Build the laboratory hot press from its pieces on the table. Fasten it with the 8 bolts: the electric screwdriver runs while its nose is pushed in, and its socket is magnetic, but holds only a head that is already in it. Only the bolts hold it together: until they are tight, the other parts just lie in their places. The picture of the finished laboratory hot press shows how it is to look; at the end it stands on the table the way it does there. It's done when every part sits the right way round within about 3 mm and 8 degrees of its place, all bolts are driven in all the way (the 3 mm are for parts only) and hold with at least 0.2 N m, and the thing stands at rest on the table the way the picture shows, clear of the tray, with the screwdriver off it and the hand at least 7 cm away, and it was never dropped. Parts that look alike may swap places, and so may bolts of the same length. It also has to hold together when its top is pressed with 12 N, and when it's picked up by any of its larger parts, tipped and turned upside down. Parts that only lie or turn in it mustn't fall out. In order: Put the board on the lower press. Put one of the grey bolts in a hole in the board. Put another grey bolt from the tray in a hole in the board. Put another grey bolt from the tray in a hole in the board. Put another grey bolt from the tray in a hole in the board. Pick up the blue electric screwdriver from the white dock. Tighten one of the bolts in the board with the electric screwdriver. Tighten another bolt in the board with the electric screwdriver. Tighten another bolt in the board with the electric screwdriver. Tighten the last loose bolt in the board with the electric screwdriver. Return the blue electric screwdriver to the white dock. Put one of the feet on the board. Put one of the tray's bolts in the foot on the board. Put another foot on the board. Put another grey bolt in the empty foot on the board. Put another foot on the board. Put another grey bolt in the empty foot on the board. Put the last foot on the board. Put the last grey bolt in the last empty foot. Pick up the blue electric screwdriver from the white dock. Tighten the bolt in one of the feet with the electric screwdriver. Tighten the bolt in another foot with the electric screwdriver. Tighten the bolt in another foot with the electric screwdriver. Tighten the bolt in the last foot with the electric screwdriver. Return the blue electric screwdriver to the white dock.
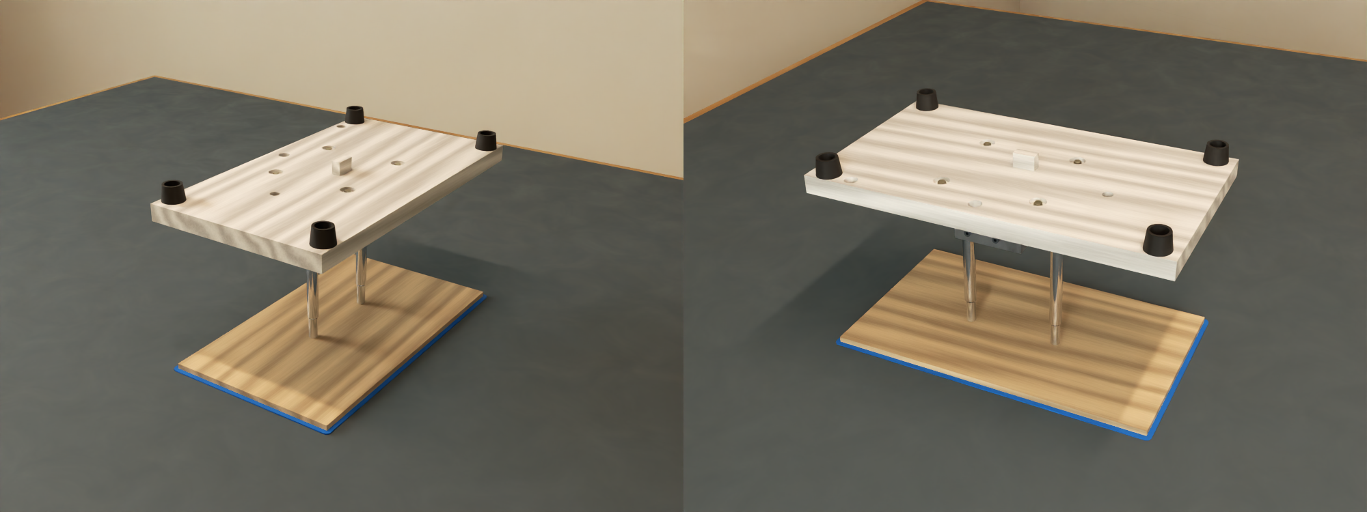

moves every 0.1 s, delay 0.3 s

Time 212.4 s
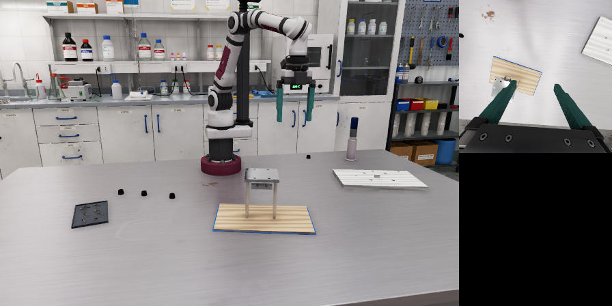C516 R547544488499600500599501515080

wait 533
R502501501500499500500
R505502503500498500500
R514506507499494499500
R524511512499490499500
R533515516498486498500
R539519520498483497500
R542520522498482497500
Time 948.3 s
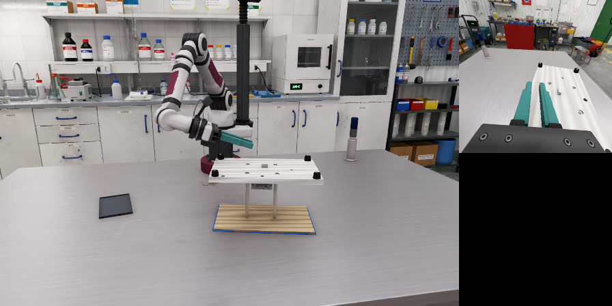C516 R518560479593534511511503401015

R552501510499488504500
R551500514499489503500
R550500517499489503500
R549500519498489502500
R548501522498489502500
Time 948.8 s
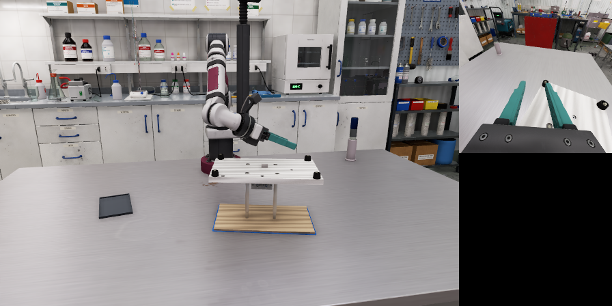C516 R547560482584542533535505406049

R547502525499490502500
R545502527498490502500
R543501529498490502500
R542500532498491502500
R541500534498491501500
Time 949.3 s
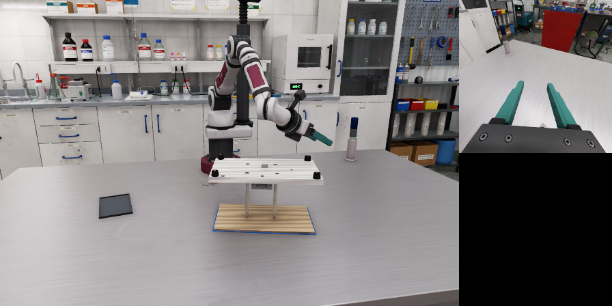C516 R574561493573548549554505416050

R539500536498491501500
R538501538499491501500
R536501539499491500500
R534501540498491500500
R532500542498491500500
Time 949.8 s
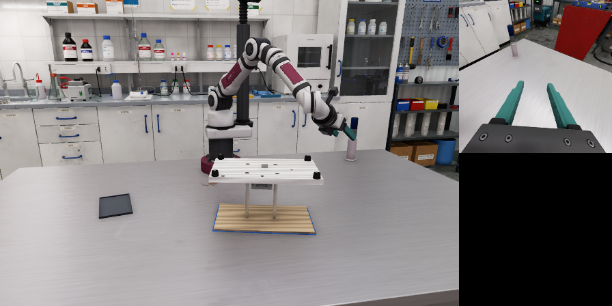C516 R597561511560553560568504427050

R529500544499492500500
R527500546499492500500
R525501547499492500500
R523501548499492499500
R520501549499492499500
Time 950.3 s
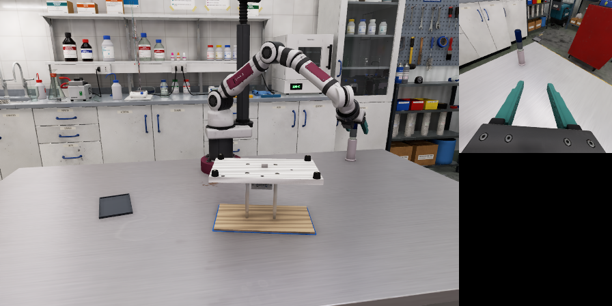C516 R615561533548555568580503440050

R518500550499492499500
R516500551499492499500
R515501551499492499500
R513501550500493499500
R510500547500493499500
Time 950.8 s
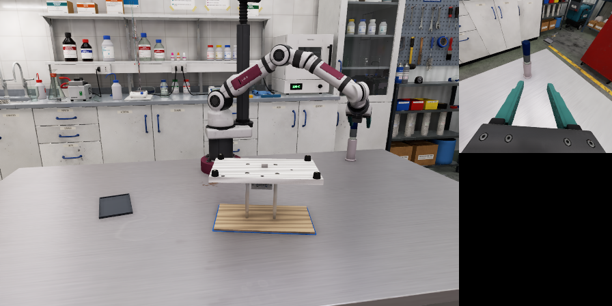C516 R627562560537557573588502453050

R508504541500495499500
R506511533500497500500
R505514524501498500500
R505514515
R503511509
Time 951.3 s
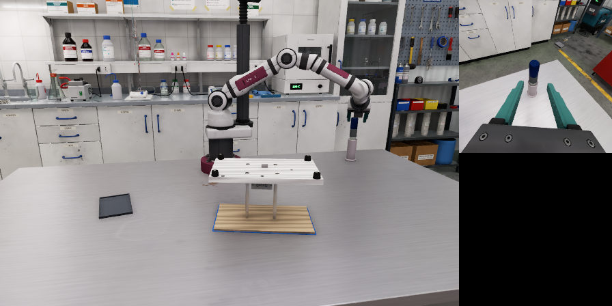C516 R634562586528558576594500466050

hold
hold
hold
hold
R500501500
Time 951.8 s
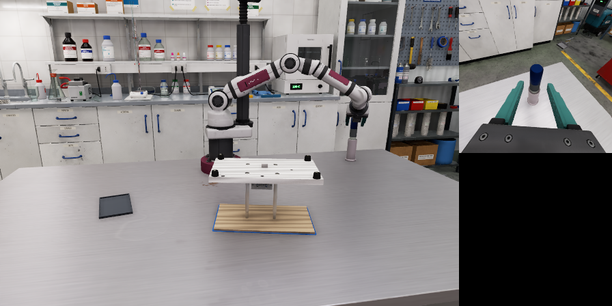C516 R636568594526557577595501467050

hold
R500500500
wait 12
R500501502
R501503504
R503507509
R505510514
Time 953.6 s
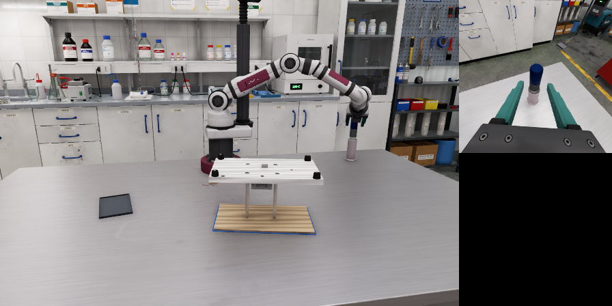C516 R636568593527557577594501467050

R506512517
R506512517
R504510513
R503506507
R502502503
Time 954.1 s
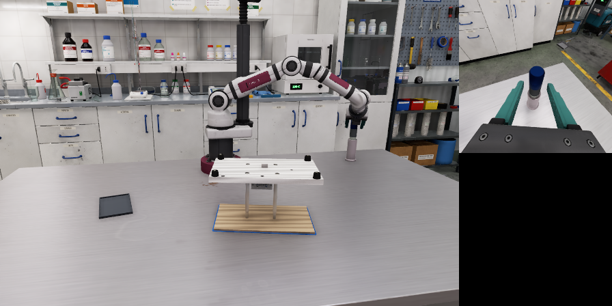C516 R638573599526557578595501467050

R500500501
hold
hold
R500500500500500500460
R500500500500500500460
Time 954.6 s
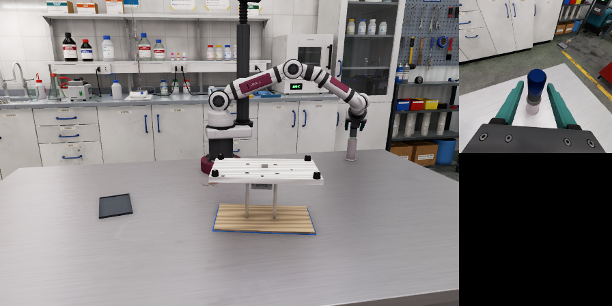C516 R639576603526557577594501467050

R500500500500500500460
R500500500500500500460
hold
hold
hold
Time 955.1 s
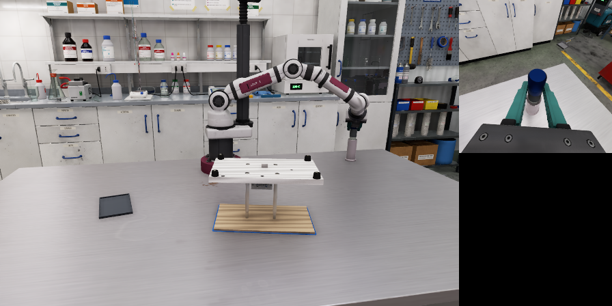C516 R639575603527557577594501467030

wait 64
R500498500
R500494500
R500483500
R500469500
R500458500
R500452500
R500453500
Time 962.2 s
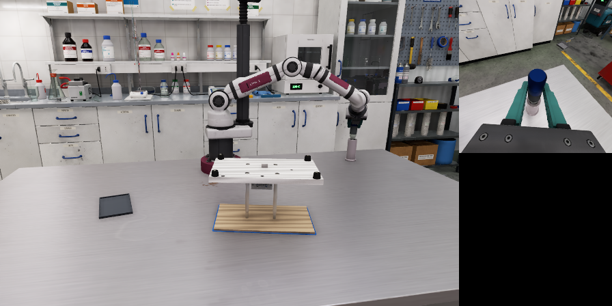C516 R639571603527558577594501467030

R499458498
R495469492500502500500
R490482483500504500500
R483490473501505500500
R477493464501507500500
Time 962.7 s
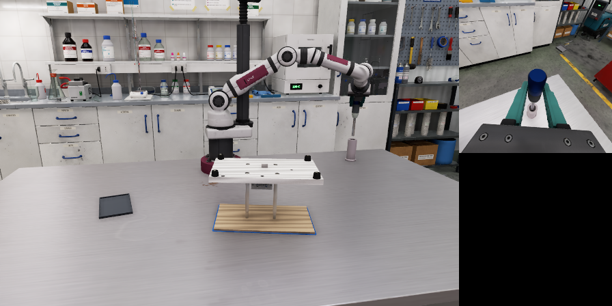C516 R638547602527558577594500467030

R473494458500509500500
R472495455499509500500
R472495456499509501500
R472496456500509501500
R473496456500509500500
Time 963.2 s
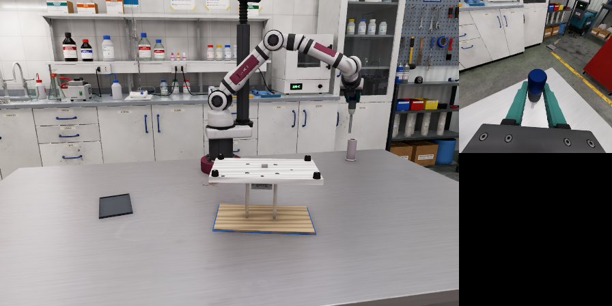C516 R627541584539557573588500453030

R473495456500509500500
R472496456500509501500
R472496455499509501500
R472495456499509501500
R472495456500510501500
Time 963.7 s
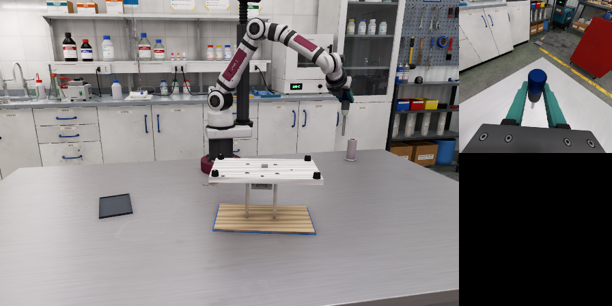C516 R610538558552557564578500437030

R473496456500510500500
R473496455500509500500
R473496455500509501500
R473496455500510501500
R473495455499511500500
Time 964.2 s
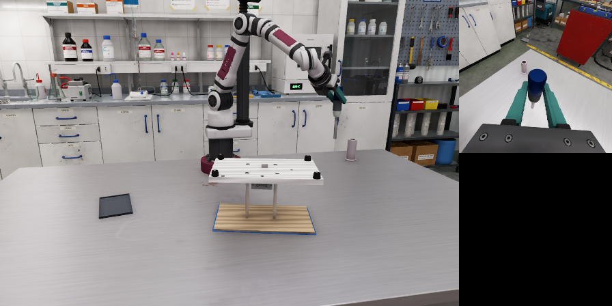C516 R596536536562557554566500425030

R472495455499510500500
R472495456500510500500
R473496456500510500500
R473496455500511501500
R472496455500511501500
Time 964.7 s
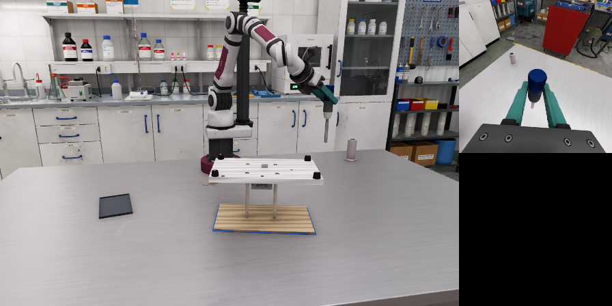C516 R581533512570557542551500414030

R473495456500510500500
R474495457500510500500
R479496464499509500500
R485498474499506500500
R491502484500504500500
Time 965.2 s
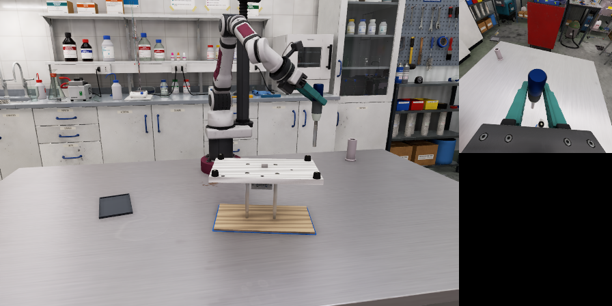C516 R566530489577557529534501406030

R495509493
R499509498
hold
hold
hold
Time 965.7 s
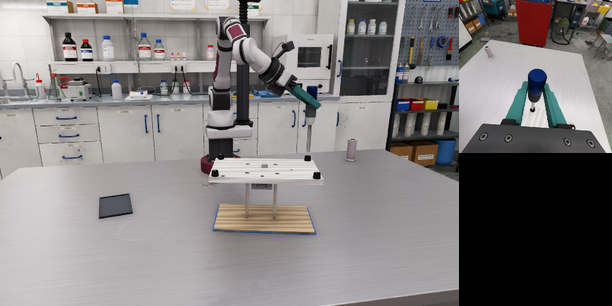C516 R560532479579557522526501404030

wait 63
R499500500
R499501499
R500502499
R500502499
hold
R499501500
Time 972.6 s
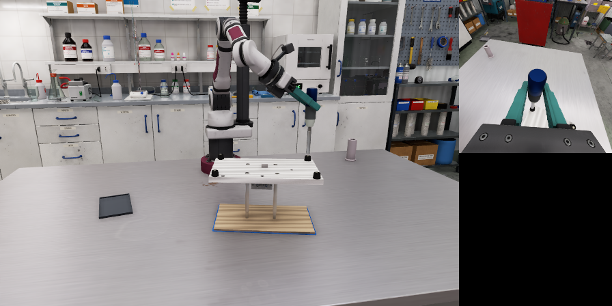C516 R560533478579558522526501404030

hold
R500501500
hold
R500501500
R500501500
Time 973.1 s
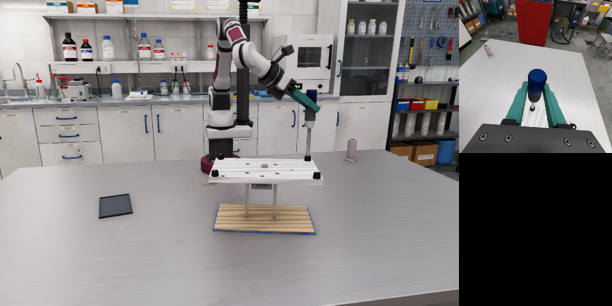C516 R560534478579558522526501404030

R500501500
hold
hold
R500501499
hold
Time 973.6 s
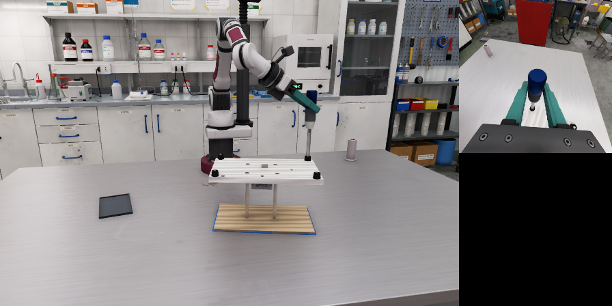C516 R560534478579557522526501404030

R500501499
hold
R500500499
hold
R500500500
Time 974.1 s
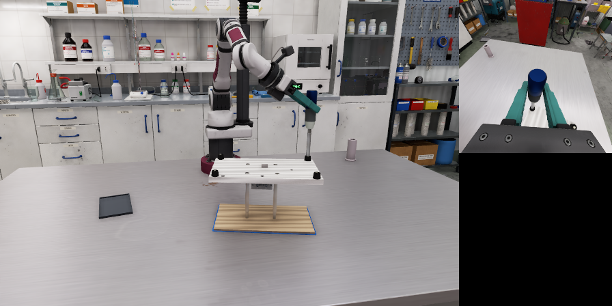C516 R560534478579557522526501404030

hold
R500501500
hold
hold
hold
hold
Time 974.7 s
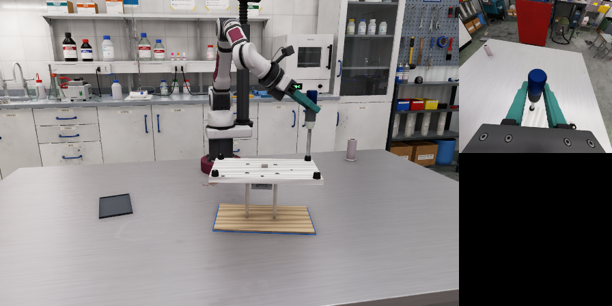C516 R560534478579557522526501404030

hold
hold
hold
hold
hold
hold
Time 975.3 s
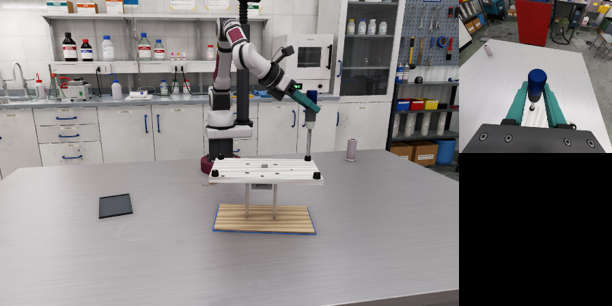C516 R560534478579557522526501404030

hold
hold
hold
hold
hold
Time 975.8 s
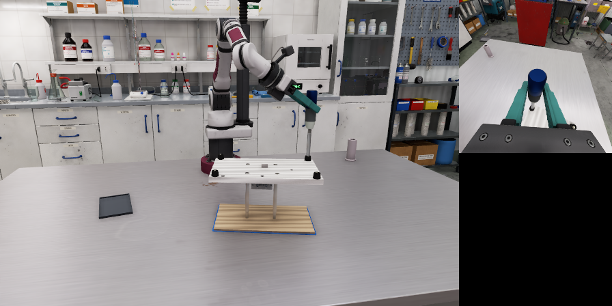C516 R560534478579557522526501404030

hold
hold
hold
hold
hold
